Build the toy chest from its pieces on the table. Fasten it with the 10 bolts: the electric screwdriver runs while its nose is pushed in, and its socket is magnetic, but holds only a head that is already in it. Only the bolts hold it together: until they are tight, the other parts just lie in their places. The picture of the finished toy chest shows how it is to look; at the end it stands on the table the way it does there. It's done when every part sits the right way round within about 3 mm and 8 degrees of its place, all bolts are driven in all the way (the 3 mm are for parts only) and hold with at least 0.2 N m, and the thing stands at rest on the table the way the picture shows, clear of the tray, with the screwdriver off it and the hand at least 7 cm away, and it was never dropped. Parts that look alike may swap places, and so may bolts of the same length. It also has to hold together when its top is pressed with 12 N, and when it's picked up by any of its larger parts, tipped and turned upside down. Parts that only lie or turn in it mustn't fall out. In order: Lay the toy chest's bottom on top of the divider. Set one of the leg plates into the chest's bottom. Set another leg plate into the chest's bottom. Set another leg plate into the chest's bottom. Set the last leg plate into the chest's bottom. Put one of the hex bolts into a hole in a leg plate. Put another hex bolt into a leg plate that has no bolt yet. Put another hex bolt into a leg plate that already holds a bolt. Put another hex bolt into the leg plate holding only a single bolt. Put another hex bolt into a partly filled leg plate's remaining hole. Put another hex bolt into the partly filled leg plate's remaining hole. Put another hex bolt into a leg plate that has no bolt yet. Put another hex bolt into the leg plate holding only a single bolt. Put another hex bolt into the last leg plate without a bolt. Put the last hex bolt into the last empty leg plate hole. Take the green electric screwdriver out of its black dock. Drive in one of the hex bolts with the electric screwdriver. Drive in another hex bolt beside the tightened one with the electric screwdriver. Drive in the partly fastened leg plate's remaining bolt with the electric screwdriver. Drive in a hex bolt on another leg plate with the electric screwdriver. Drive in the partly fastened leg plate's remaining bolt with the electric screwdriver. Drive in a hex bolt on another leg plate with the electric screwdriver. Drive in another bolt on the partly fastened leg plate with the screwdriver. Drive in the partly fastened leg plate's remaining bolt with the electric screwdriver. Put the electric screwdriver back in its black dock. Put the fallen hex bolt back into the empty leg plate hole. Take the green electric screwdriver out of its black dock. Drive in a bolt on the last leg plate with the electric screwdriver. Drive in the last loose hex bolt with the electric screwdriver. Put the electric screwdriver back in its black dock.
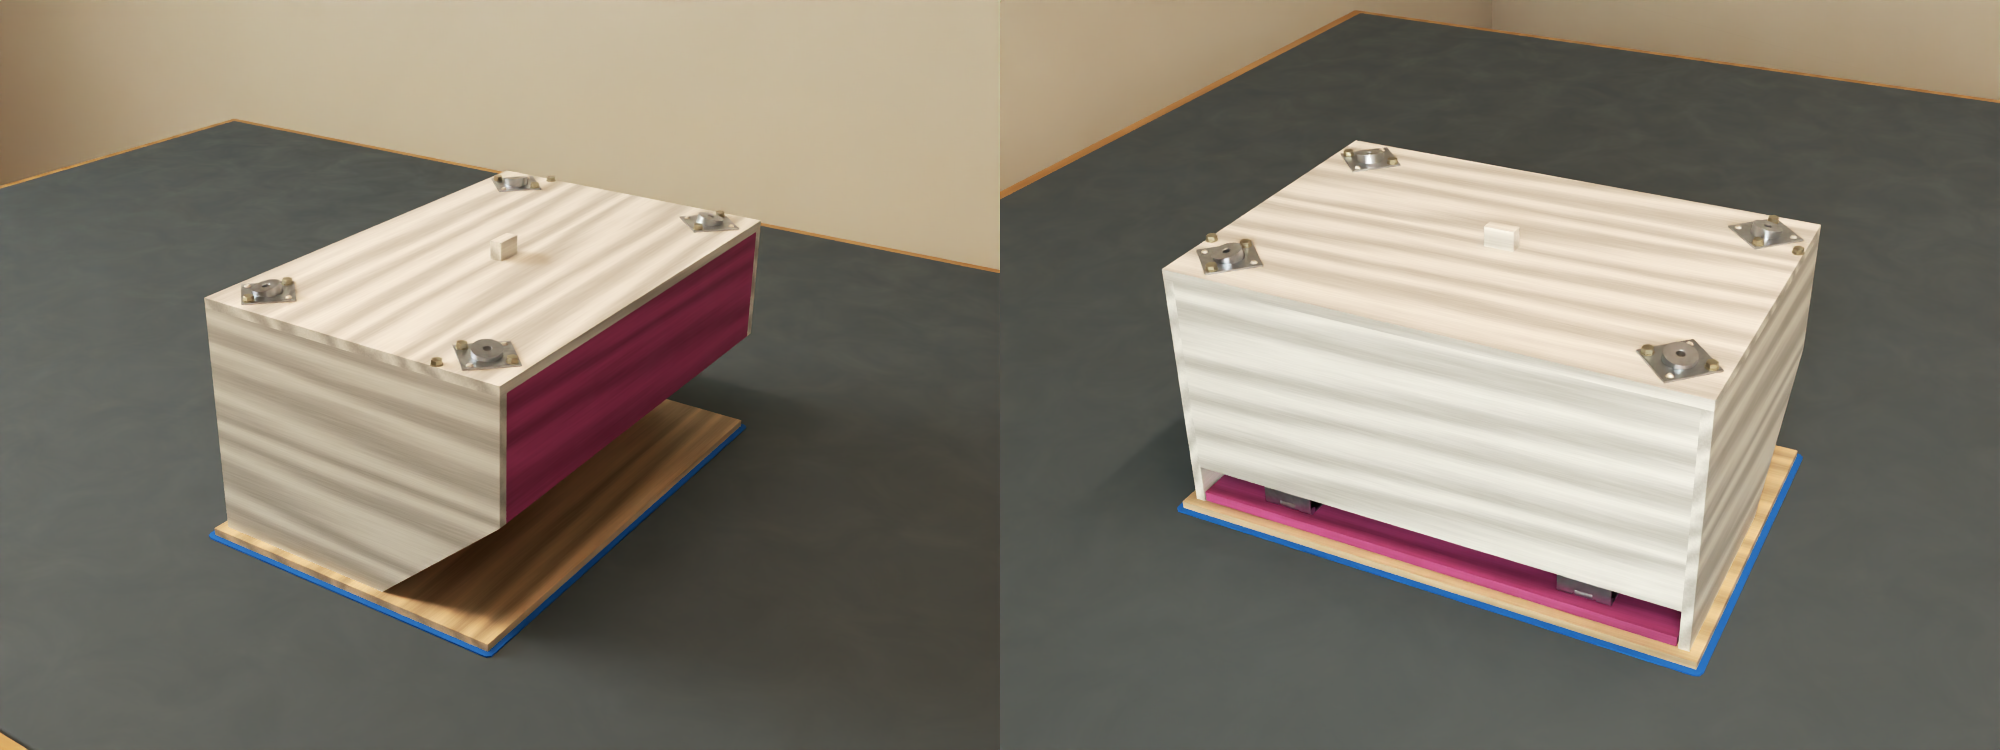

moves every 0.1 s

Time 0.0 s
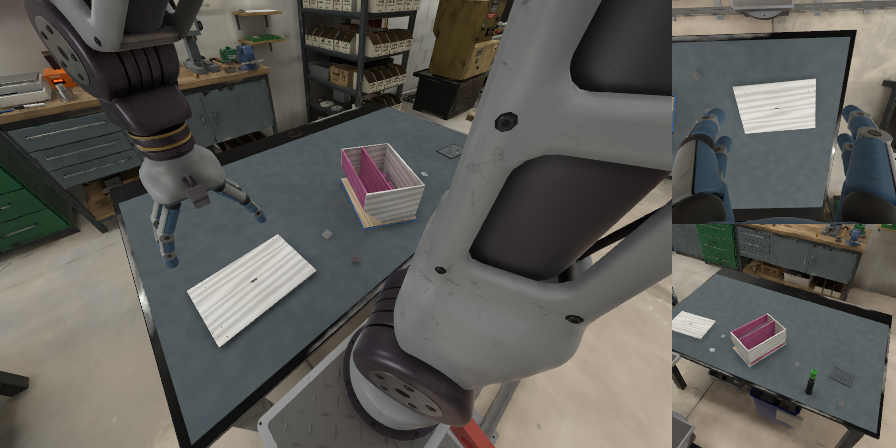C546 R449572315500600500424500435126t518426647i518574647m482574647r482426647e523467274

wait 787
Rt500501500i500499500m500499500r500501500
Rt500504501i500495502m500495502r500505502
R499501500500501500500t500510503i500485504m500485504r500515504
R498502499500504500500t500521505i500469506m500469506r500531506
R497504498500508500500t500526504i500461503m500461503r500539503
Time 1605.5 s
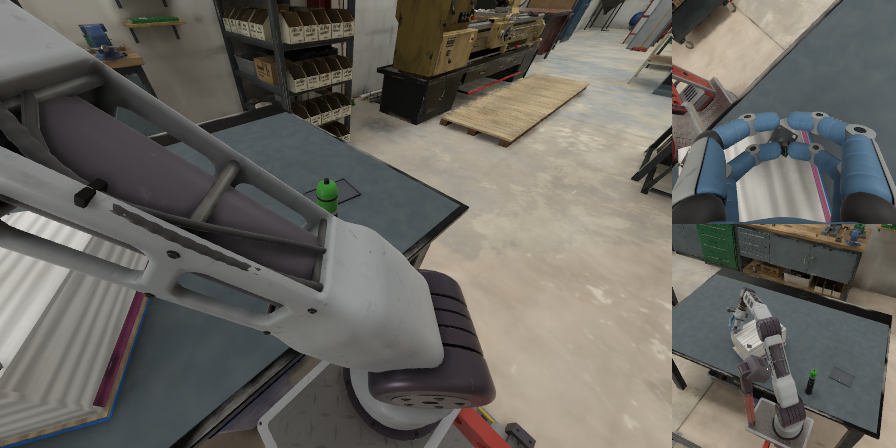C546 R370565250523582447403525498007t518489631i518511630m482511630r482489631e450500277

R500502499
hold
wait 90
Rt500503500i500497500m500498500r500503500
Rt500505500i500495500m500496500r500505500
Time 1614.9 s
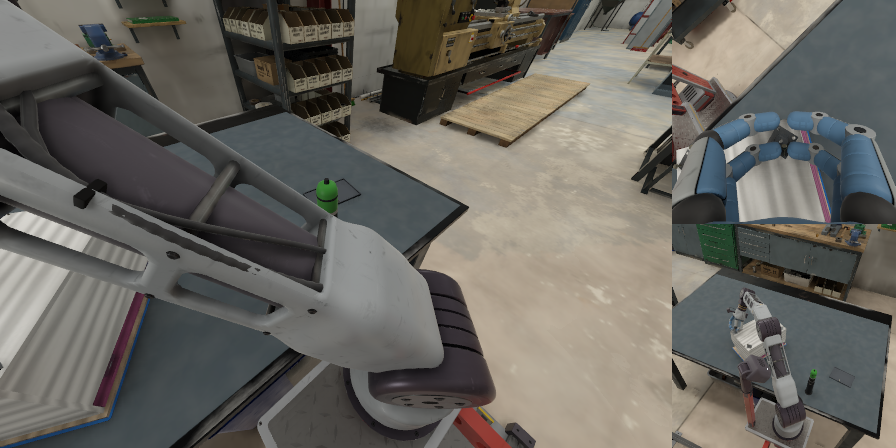C546 R370565250523582447403525498006t518489631i518511630m482511630r482489631e449500277

Rt500505500i500495500m500496500r500505500
Rt500504500i500495500m500495500r500505500
Rt500500499i500499499m500498499r500502498
R500501500t500501499i500498499m500497499r500504498
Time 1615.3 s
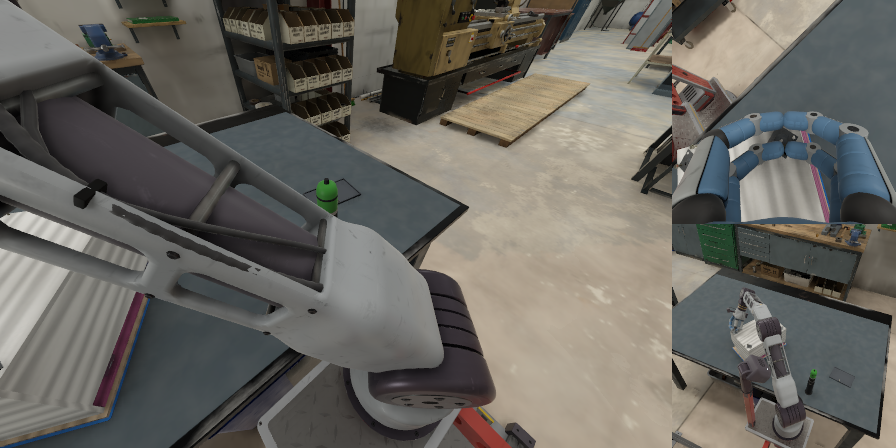C546 R370565250522582447403525498000t518494631i518507631m482509631r482492632e449500277

Ri500498498m500496498
Rt500502499
hold
hold
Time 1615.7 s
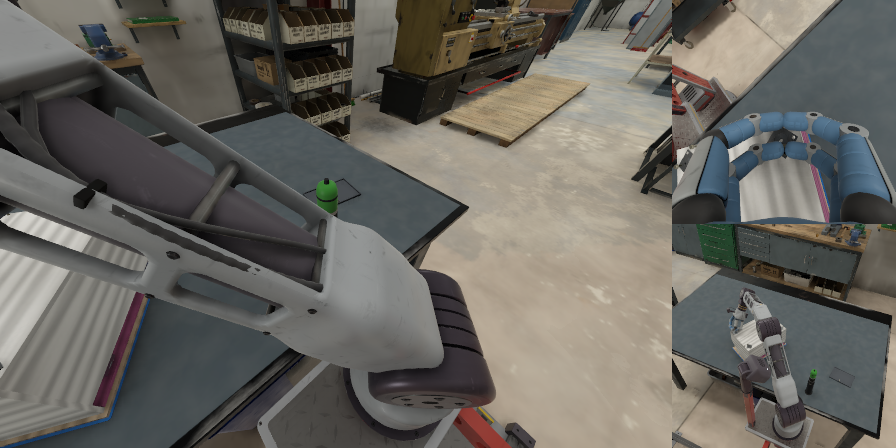C546 R370565250523582447403525498000t518494631i518506630m482508631r482492631e449500277

Ri500498500
hold
hold
hold
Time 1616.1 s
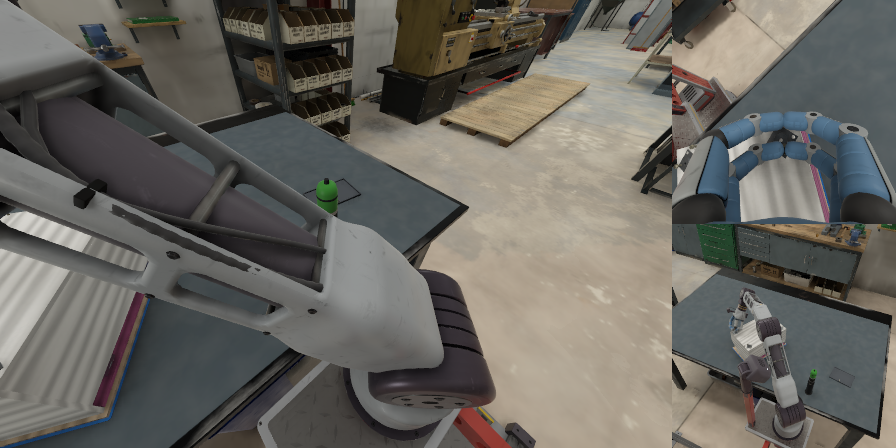C546 R370565250523582448403525498000t518494630i518506631m482508631r482492631e449500277

hold
hold
R500500500
R500498500
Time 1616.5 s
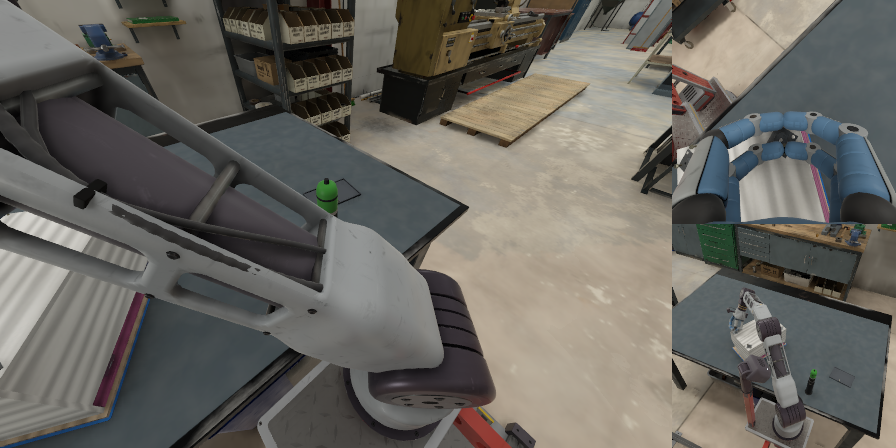C546 R370565250523582447403525498000t518494631i518506631m482508631r482492631e449500277

R500496500
R500494500
R500493500
R500493501
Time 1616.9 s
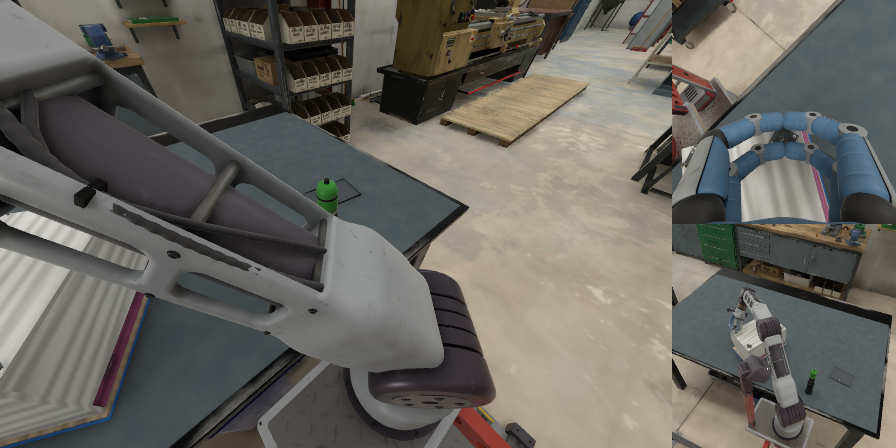C546 R370563250523582447403525498000t518494630i518506630m482506630r482494630e450500277

R500495501r500502499
R500497500
hold
hold
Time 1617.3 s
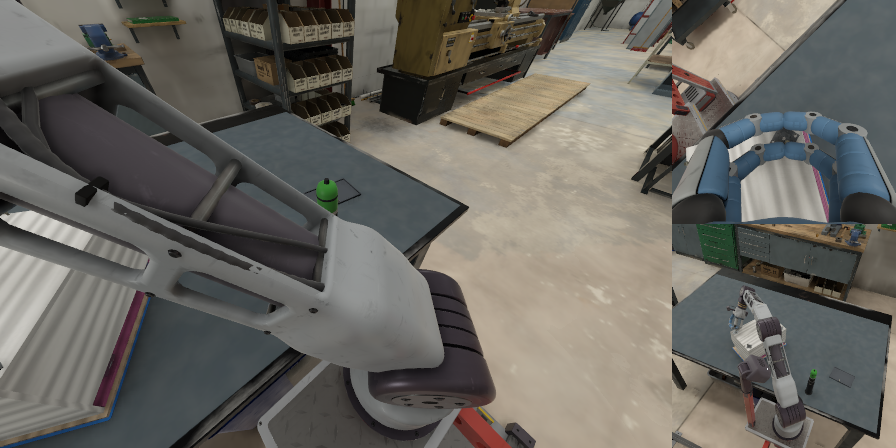C546 R370562250523582447403525498000t518494630i518506630m482506630r482494630e450500277

hold
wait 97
Rt500498500i500501500m500501500r500499500
Rt500492501i500507500m500507500r500493500
Rt500488501i500512500m500512500r500488500
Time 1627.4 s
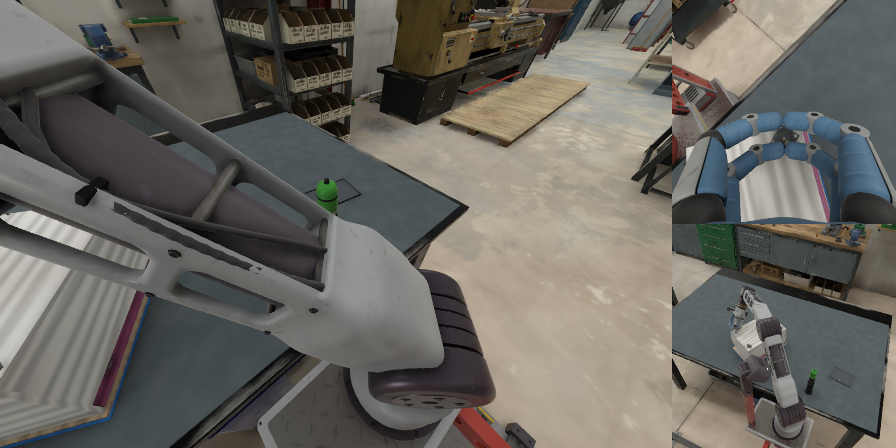C546 R370562250523582447403525498003t518489631i518509630m482510630r482491630e450500277

Rt500489500i500512500r500488500
hold
hold
Rr500499500
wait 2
